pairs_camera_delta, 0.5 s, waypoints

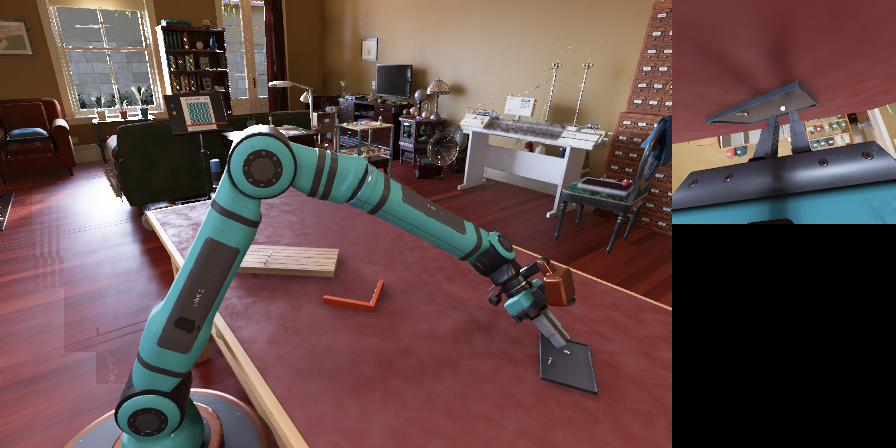R 477 243 837, 56 78 -28, 71 -27 65, 16. Base. Camera 578, 0 -92 -38

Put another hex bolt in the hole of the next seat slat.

position x=+9 y=+16 z=-4 rotation rx=+0.4 ry=-0.9 rz=-0.7 grip=-4 | base forward=+0 left=+0 turn_left=+0.0
